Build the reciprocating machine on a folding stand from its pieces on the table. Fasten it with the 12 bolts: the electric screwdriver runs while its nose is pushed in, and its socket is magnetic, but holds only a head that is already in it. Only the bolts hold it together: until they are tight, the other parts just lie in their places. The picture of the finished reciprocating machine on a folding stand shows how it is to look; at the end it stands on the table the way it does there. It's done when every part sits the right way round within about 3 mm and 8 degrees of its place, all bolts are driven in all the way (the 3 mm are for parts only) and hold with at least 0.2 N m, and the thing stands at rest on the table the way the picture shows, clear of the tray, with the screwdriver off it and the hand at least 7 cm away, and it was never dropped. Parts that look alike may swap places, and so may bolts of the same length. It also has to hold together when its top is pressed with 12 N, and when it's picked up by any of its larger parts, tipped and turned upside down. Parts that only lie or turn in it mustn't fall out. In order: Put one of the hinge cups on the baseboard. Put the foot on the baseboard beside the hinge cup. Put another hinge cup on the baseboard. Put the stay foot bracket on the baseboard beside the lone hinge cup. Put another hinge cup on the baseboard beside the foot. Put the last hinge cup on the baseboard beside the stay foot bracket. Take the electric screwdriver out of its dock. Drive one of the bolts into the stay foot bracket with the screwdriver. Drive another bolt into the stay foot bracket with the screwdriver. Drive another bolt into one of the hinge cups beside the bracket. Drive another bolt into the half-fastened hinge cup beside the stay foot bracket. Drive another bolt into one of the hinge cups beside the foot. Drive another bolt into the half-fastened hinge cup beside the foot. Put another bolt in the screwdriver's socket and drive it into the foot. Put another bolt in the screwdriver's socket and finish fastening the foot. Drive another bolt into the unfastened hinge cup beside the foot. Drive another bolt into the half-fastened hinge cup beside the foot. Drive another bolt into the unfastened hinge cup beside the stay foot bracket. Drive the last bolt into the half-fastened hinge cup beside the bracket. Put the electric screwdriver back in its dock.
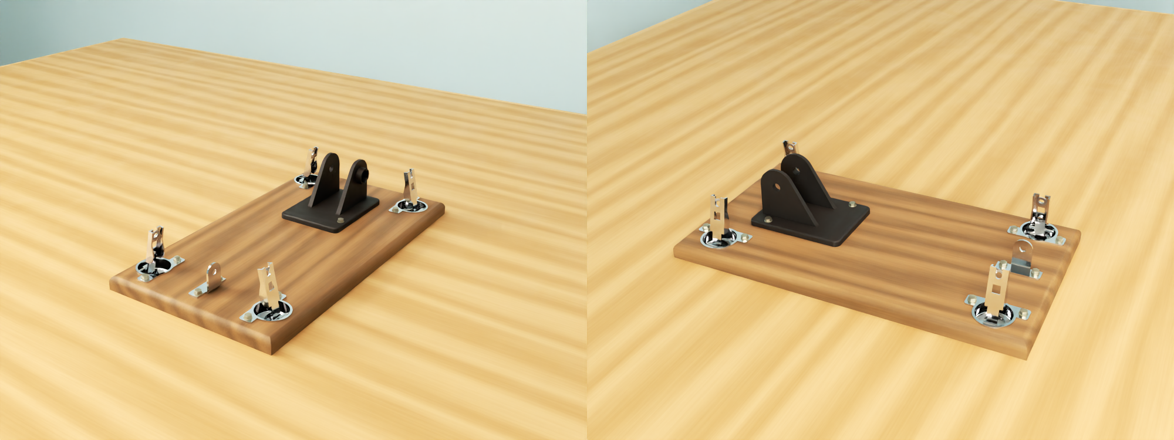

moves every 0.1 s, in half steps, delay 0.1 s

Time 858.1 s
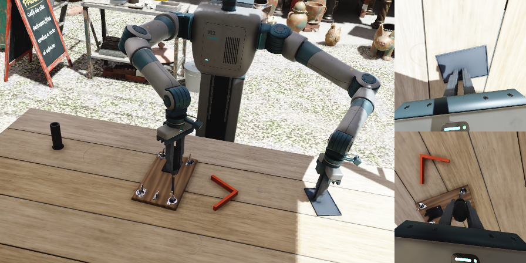C533 R493704510501600499431500428033e451618584 L633742519494600500504500400014e679653590

R496504501
R496504499 L500500502500500500497
R500500500
R502498502
L499500504498500500507
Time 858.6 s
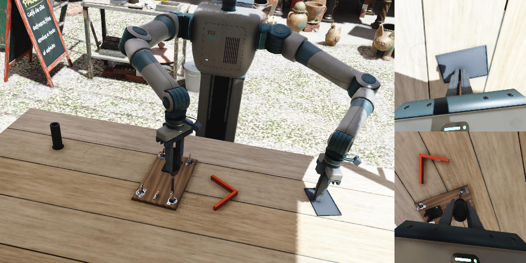C533 R493705510501600499431500428033e451619584 L633742519494600500504500400006e679653590

R501496506
R499496506
R495496503
L504498503
R498498502 L509498504
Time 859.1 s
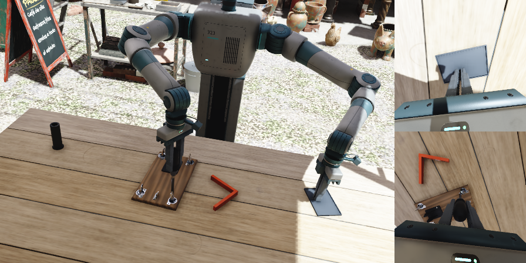C533 R492705510501600499431500428033e450619584 L633742519494600499503499400006e680653591

R500498502 L516498503
L520498504
L516498501
L510498502
R500498502500500500500
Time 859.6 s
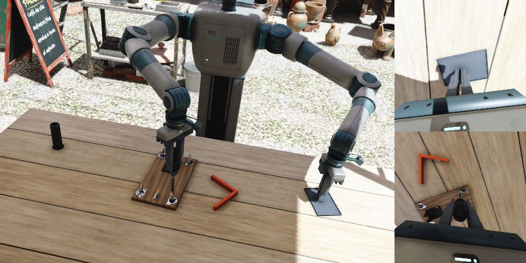C533 R493705510501600499431500428033e451619584 L637742519494600499504499400006e681652592

L500498502500500500514
L500498502500500500506
hold
hold
hold
hold
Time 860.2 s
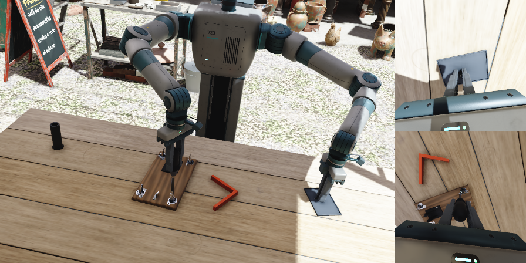C533 R493705510501600499431500428033e451619584 L637742519494600499504500400012e681652592

hold
L494498501
L485496501
L477496502
L469496500e485500483
L469498502
L471498502
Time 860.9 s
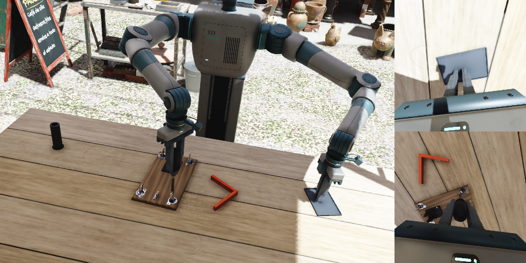C533 R493705510501600499431500428033e451619584 L634742519494600499504500400012e679652590

L479500504
hold
L491500502
L494500501500500500497
L496500501
